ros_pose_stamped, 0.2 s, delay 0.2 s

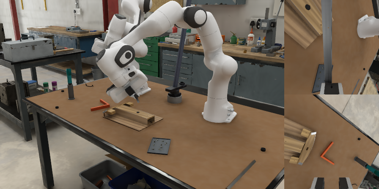R 463 -158 330, 24 -26 -93, 46 -81 35, 22. L 533 170 220, -57 22 -79, -62 52 59, 0. Camera 1456 1134 686, -67 -67 -33, -70 71 -1
right_pose: {position: {x: 0.4628, y: -0.1578, z: 0.3303}, orientation: {x: 0.949, y: 0.258, z: 0.083, w: 0.162}}
right_gripper: {position: 0.0222}
left_pose: {position: {x: 0.5334, y: 0.1700, z: 0.2199}, orientation: {x: 0.426, y: -0.846, z: -0.240, w: 0.213}}
left_gripper: {position: 0.0000}

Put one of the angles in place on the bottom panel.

right_pose: {position: {x: 0.4350, y: -0.0732, z: 0.2936}, orientation: {x: 0.869, y: 0.400, z: 0.144, w: 0.255}}
left_pose: {position: {x: 0.5180, y: 0.1180, z: 0.2292}, orientation: {x: 0.496, y: -0.780, z: -0.318, w: 0.213}}
left_gripper: {position: 0.0005}
